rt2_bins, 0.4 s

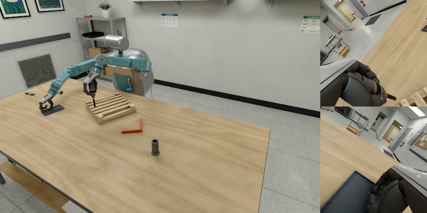R 804 -259 0, 19 11 -97, 95 -28 16, 0, tips 18 37 106, 18 57 108, 6 43 74. L 711 202 226, -3 3 -100, -97 24 4, 26, tips 19 -26 124, 24 -66 124, 6 -68 123. Base. Camera 1487 1180 761, -75 -45 -49, -50 87 -2

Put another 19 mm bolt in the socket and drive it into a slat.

0 128 128 128 128 128 128 250 129 126 129 128 128 128 128 128 128 128 128 128 128 128 128 227 128 128 128 128 128 128 128 128 128 128 128 128
